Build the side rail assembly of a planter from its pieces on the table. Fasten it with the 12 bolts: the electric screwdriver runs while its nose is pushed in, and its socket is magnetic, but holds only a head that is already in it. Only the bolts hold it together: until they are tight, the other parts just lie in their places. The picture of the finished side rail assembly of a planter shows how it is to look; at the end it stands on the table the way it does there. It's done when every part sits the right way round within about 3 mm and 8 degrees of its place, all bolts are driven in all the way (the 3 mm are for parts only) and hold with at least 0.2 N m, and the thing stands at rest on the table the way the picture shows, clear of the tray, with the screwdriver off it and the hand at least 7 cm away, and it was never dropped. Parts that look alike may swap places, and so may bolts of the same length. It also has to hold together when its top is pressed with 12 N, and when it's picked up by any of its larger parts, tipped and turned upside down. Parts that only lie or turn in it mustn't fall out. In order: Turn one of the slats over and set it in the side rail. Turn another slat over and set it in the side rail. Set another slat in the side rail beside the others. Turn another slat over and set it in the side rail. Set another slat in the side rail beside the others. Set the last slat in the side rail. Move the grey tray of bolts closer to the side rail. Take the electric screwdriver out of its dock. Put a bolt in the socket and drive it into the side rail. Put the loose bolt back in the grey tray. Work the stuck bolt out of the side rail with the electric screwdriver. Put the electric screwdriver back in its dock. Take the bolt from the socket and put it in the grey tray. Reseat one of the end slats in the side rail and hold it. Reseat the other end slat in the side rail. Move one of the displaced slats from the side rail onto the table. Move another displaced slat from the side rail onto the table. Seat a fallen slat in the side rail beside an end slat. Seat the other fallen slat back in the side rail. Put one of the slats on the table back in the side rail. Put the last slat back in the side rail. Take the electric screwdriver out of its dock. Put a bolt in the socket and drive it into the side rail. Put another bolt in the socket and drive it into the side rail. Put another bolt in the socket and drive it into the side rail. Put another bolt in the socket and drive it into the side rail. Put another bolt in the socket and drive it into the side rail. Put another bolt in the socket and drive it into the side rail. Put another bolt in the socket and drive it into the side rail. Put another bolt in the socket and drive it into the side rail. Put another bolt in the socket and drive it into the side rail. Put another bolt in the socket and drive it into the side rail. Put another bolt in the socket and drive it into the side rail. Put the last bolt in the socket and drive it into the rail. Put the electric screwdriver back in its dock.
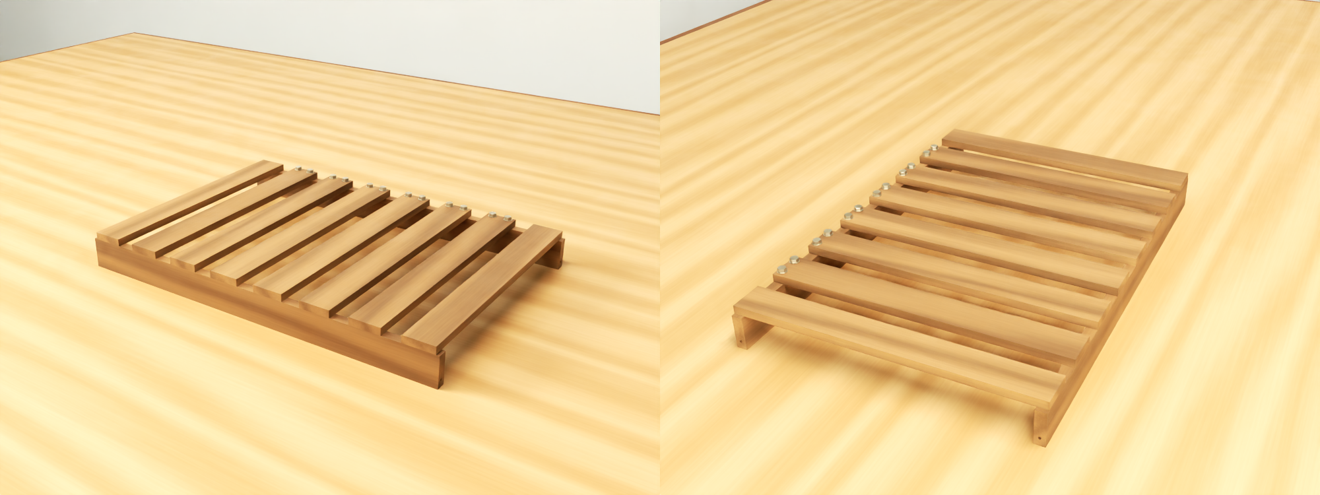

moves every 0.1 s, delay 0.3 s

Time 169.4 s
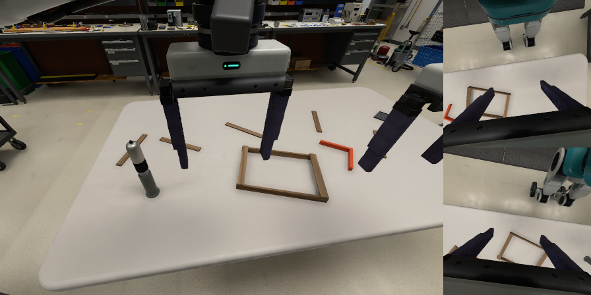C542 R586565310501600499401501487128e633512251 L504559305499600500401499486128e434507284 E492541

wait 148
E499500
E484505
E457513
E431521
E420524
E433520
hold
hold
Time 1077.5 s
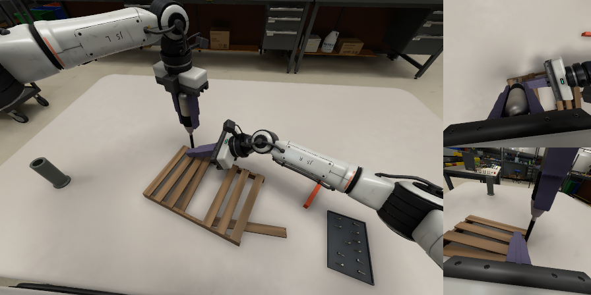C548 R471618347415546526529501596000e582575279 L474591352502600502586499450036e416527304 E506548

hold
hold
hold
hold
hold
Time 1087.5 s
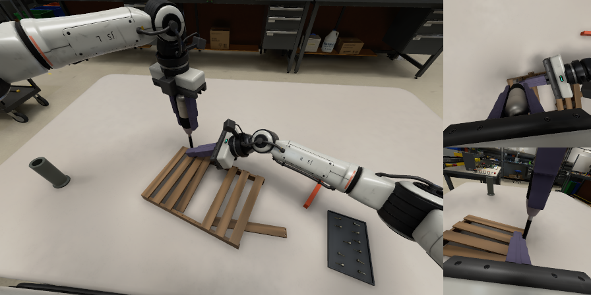C548 R471618346415546525529501596000e582575278 L474590350503600504587499450036e412526302 E506548

hold
hold
hold
hold
hold
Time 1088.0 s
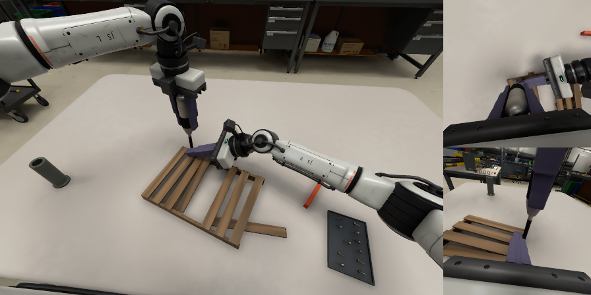C548 R471618346415546525529501596000e582575278 L474590350503600503587499450036e412526302 E506548

hold
hold
hold
hold
hold
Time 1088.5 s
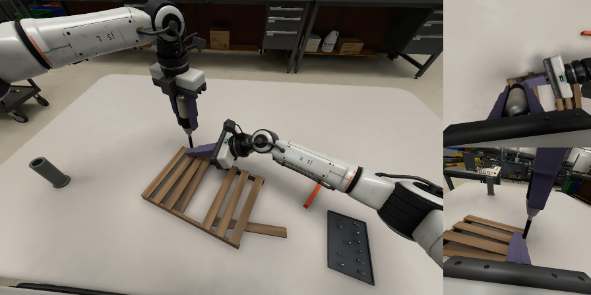C548 R471618346415546525529501596000e582575279 L474590350503600504587499450036e412526302 E506548

hold
hold
hold
hold
hold
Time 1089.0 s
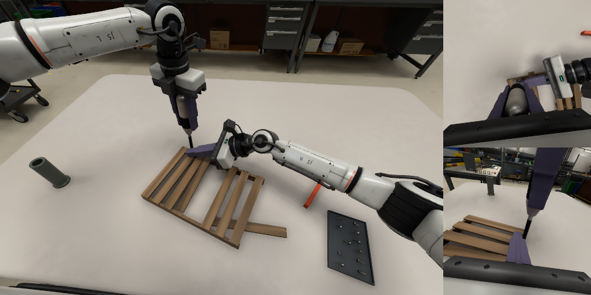C548 R471618346415546525529501596000e582575279 L473590350503600503587499450036e412526302 E506548

hold
hold
hold
hold
hold
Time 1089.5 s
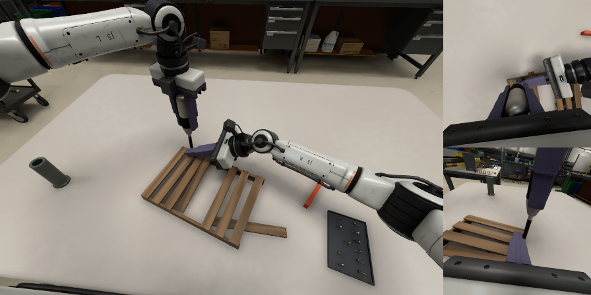C548 R471618346415546525529501596000e582575279 L473590350503600503587499450036e412526302 E506548

hold
hold
hold
hold
hold
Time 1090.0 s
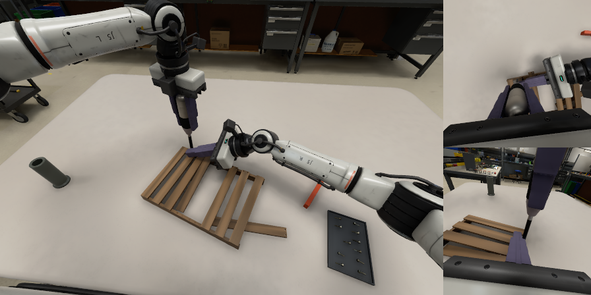C548 R471618346415546525529501596000e582575279 L473590350503600503587499450036e412526302 E506548

hold
hold
hold
hold
hold
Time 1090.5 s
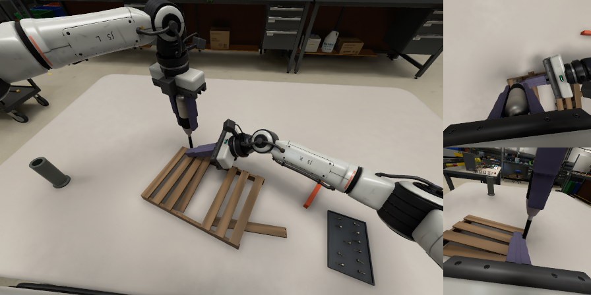C548 R471618346415546525529501596000e582575279 L473590350503600503587499450036e412526302 E506548

hold
hold
hold
hold
hold
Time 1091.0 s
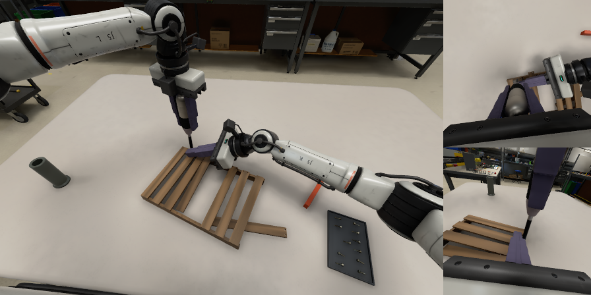C548 R471618346415546525529501596000e582575279 L473590350503600503587499450036e412526302 E506548

hold
hold
hold
hold
hold
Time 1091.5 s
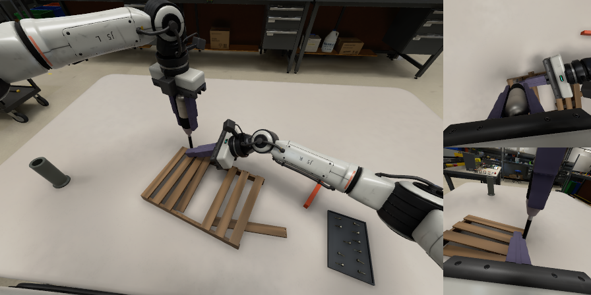C548 R471618346415546525529501596000e582575279 L473590350503600503587499450036e412526302 E506548

hold
hold
hold
hold
hold
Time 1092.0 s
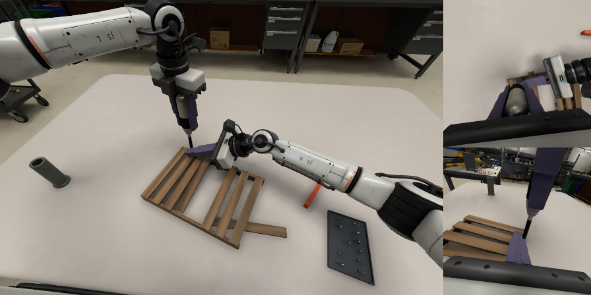C548 R471618346415546525529501596000e582575279 L473590350503600503587499450036e412526302 E506548

hold
hold
hold
hold
hold
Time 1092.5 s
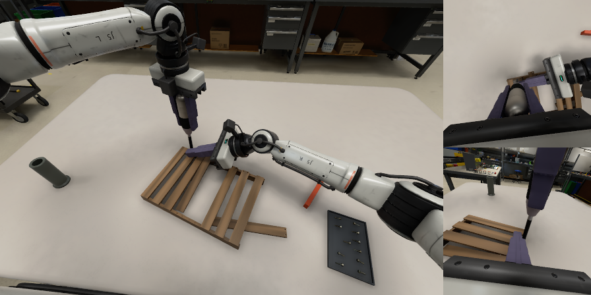C548 R471618346415546525529501596000e582575279 L473590350503600503587499450036e412526302 E506548

hold
hold
hold
hold
hold
